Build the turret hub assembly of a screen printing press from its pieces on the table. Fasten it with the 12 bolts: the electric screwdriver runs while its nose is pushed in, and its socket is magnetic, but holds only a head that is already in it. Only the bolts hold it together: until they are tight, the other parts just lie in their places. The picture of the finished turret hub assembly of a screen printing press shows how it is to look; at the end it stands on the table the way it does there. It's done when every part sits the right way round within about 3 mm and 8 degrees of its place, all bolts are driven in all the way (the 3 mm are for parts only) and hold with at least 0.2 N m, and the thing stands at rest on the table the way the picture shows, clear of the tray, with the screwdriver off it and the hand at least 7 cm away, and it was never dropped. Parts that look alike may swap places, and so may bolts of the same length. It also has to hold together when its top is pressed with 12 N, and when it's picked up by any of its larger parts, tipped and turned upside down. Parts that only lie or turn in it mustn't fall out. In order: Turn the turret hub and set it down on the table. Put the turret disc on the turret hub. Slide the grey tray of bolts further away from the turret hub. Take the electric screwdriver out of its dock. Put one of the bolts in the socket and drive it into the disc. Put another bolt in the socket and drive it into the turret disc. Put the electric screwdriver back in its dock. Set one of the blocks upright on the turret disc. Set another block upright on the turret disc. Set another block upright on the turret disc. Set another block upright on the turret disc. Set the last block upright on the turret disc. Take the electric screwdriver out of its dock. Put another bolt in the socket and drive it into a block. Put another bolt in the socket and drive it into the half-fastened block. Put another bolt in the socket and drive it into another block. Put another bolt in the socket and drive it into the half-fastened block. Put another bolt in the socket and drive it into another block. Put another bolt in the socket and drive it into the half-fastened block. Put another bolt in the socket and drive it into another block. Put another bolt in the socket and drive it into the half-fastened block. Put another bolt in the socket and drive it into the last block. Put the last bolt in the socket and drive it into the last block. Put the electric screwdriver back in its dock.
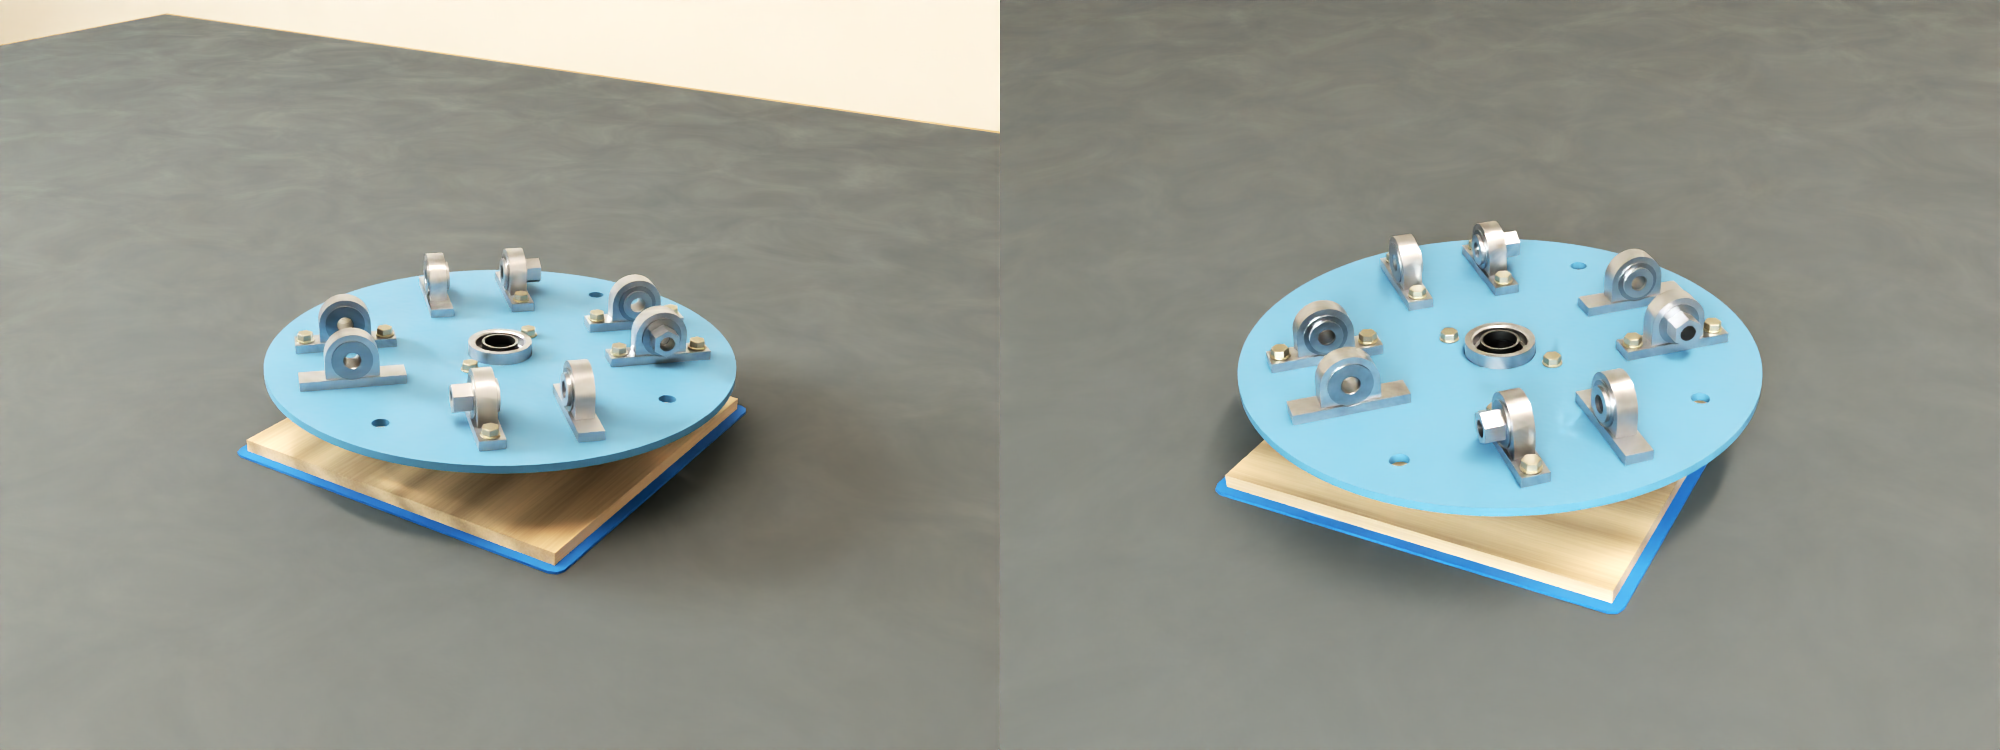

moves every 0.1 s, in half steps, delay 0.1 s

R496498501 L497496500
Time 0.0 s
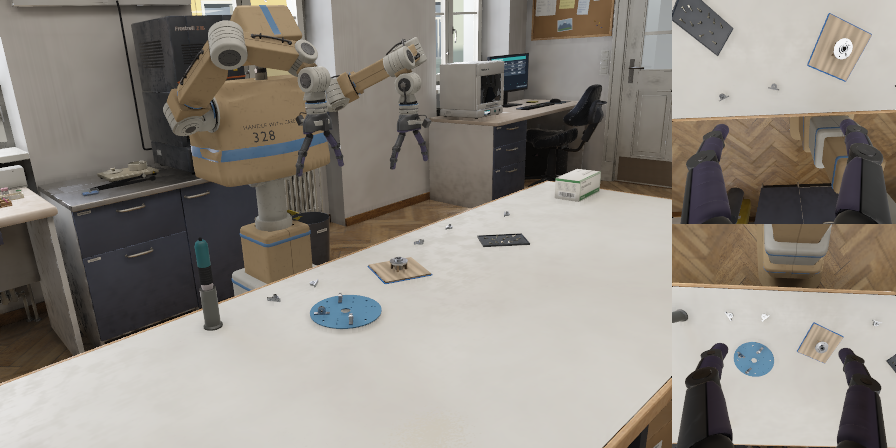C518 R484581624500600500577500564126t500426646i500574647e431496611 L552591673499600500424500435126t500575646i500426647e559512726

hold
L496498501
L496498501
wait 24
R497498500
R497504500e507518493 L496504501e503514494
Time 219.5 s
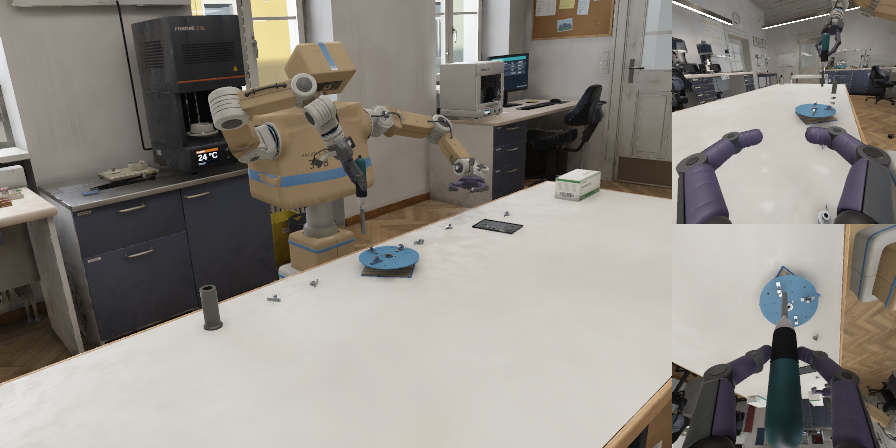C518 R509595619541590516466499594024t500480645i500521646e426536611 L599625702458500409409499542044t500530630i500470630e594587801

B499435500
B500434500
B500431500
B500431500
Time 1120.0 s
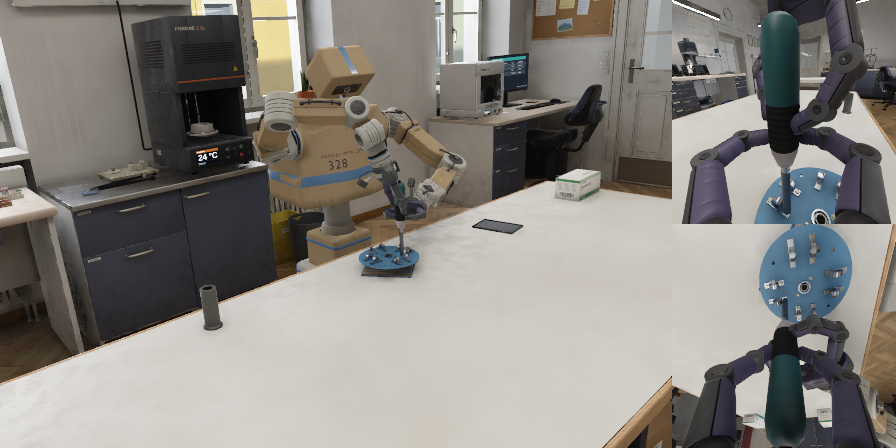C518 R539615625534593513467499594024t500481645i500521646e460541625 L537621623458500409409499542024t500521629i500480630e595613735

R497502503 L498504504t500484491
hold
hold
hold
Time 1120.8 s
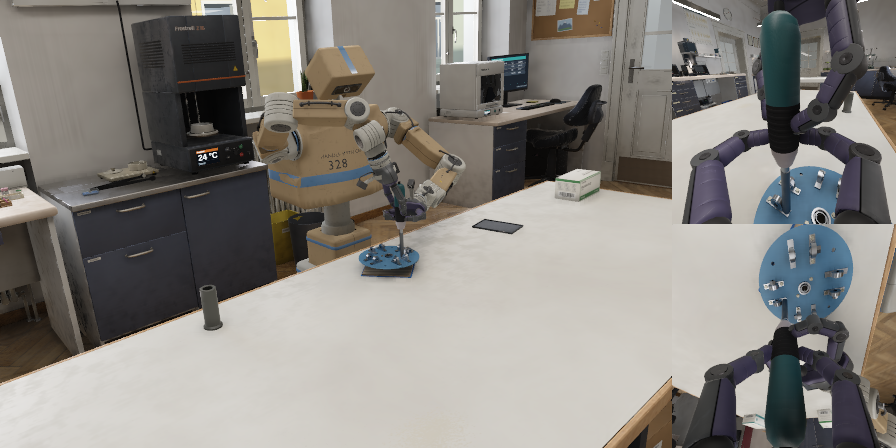C518 R539616625534593513467499594024t500481645i500521646e460542625 L537622623458500409409499542024t500521629i500480630e593616736

R499500501 L500502503
hold
hold
R500500503 L500502503
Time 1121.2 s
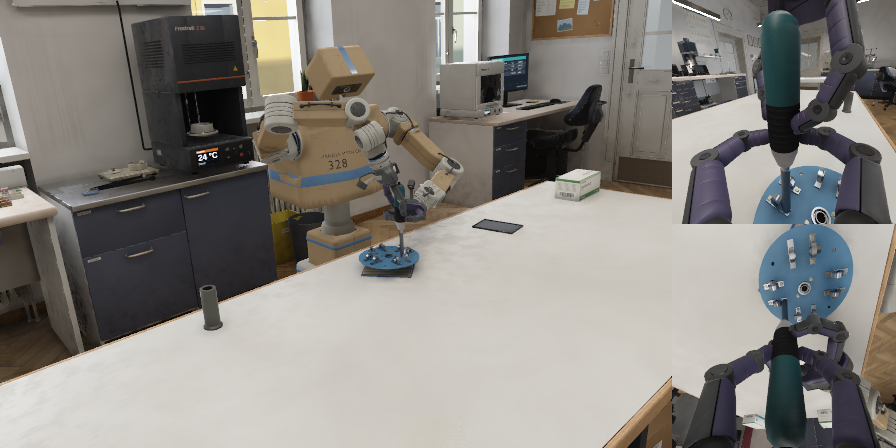C518 R539617625534593513467499594024t500481645i500521646e460543624 L537622623458500409409499542024t500521629i500480630e592617737

hold
hold
R500500503 L498502504
hold
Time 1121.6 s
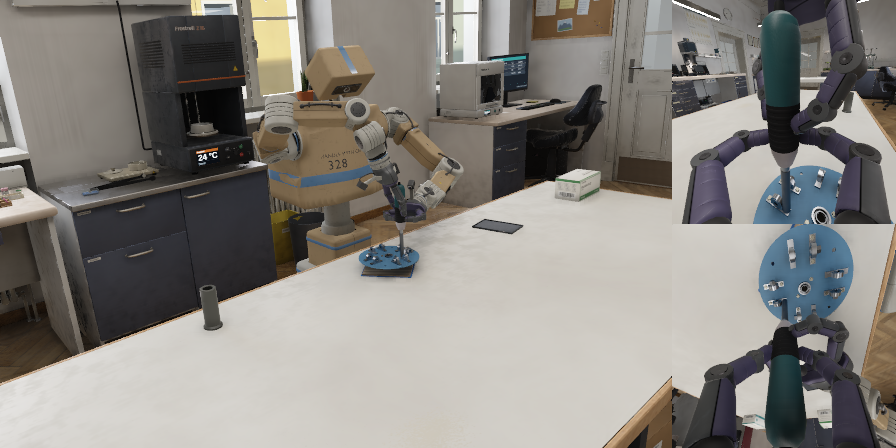C518 R539617625534593513467499594024t500481645i500521646e460543624 L537622623458500409409499542024t500521629i500480630e592617737

L500502503
R499500501 L500502503
hold
L498504504
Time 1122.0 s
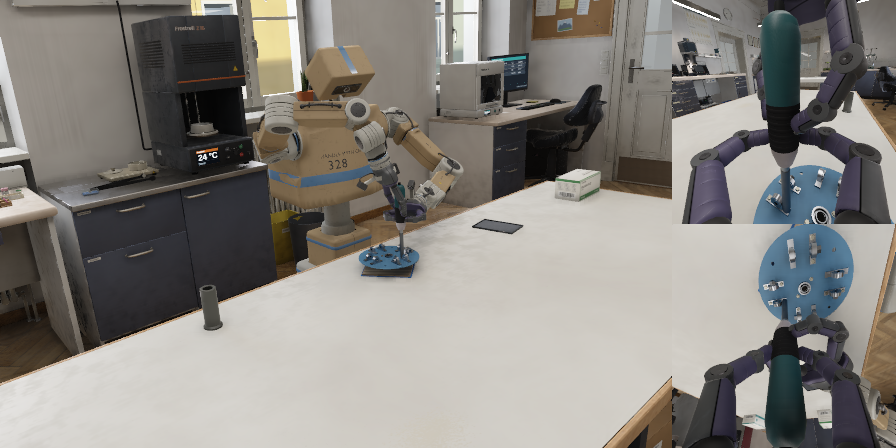C518 R539617625534593513467499594024t500481645i500521646e460543624 L537622623458500409409499542024t500521629i500480630e592617737

R500500503
R500500503i500459476
R500500503
hold
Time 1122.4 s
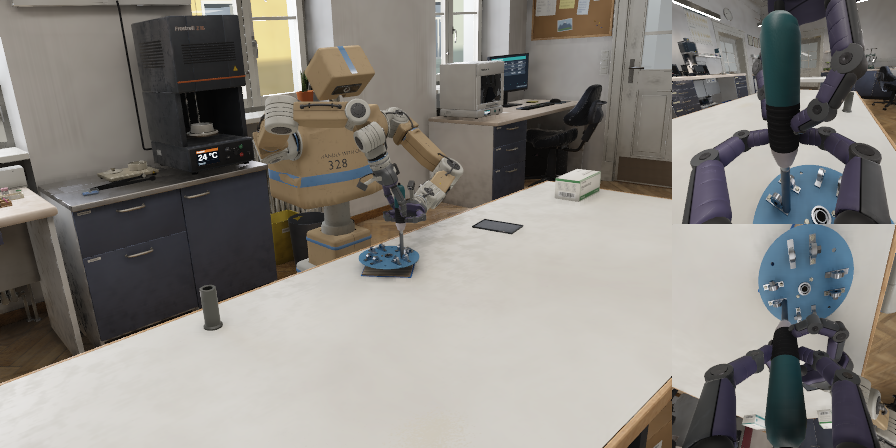C518 R539617625534593513467499594024t500481645i500521646e460543624 L537623623458500409409499542024t500521629i500480630e592617737

R499500501
hold
L500502503
R500500503
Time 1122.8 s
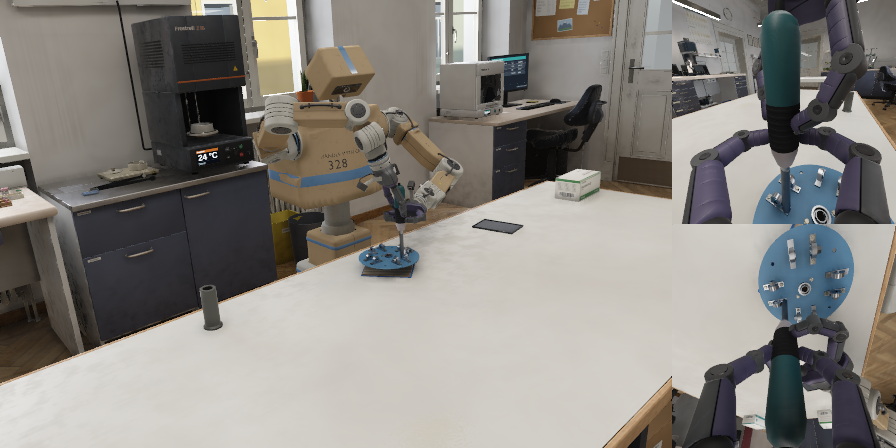C518 R539617625534593513467499594024t500481645i500521646e460543624 L537623623458500409409499542024t500521629i500480630e592617737

hold
R500500503 L498502504
hold
R499500501
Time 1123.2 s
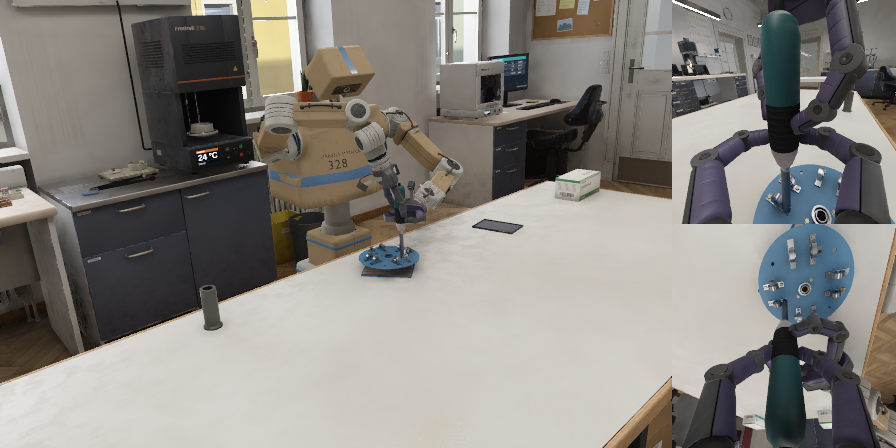C518 R539617625534593513467499594024t500481645i500521646e460543624 L537623623458500409409499542024t500521629i500480630e592618737

L500502503
hold
R500500503
L498502504
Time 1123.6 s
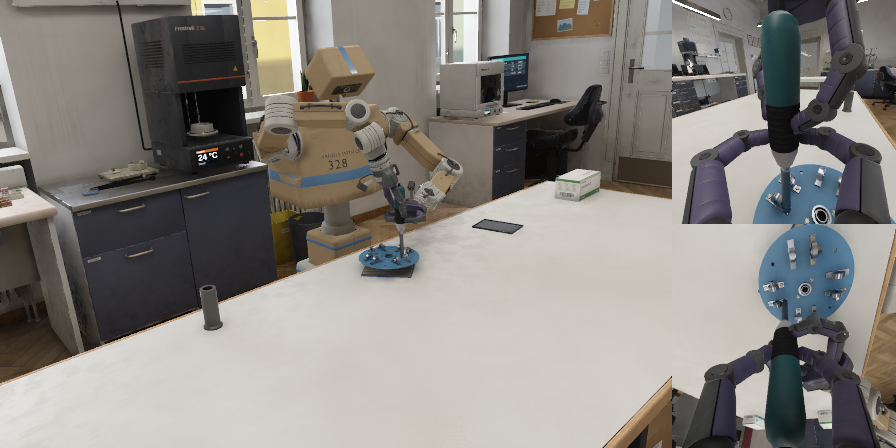C518 R539618625534593513467499594024t500481645i500521646e460543624 L537623623458500409409499542024t500521629i500480630e592618737

R500502503i500460477
hold
R499500501
L498502504
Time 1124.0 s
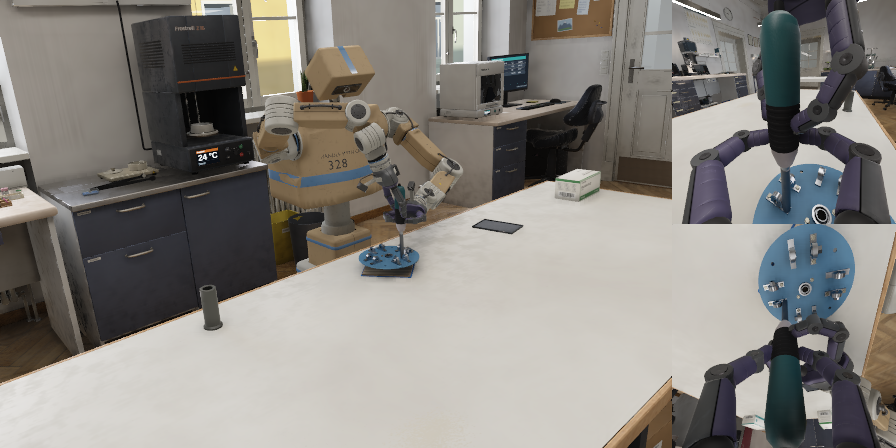C518 R539618625534593513467499594024t500481645i500521645e460543624 L537623623458500409409499542024t500521629i500480630e592618737

hold
hold
hold
L498504504
